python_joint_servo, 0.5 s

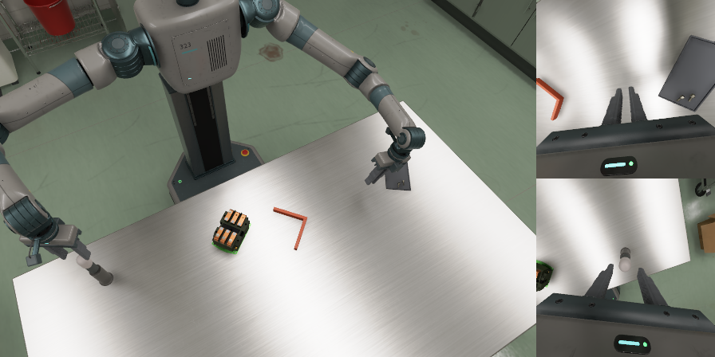R joints 74 83 -72 99 -92 92 46, 488 -600 245, -1 1 -100, -50 -87 0, 56. L joints 45 44 -38 72 73 -97 8, 629 408 64, -10 -27 -96, 10 96 -28, 16. Torso joints 754. Base. Camera 1089 -296 1293, -46 25 -85, 48 88 0
right.servo_j([1.286, 1.450, -1.262, 1.732, -1.597, 1.601, 0.800])
right.gripper.move(0.056)
left.servo_j([0.791, 0.767, -0.662, 1.259, 1.267, -1.701, 0.133])
left.gripper.move(0.016)
torso.move(0.754)
base.move(0.000, 0.000, 0.000)

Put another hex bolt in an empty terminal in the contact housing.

left.servo_j([0.859, 0.832, -0.743, 1.096, 1.089, -1.555, -0.360])
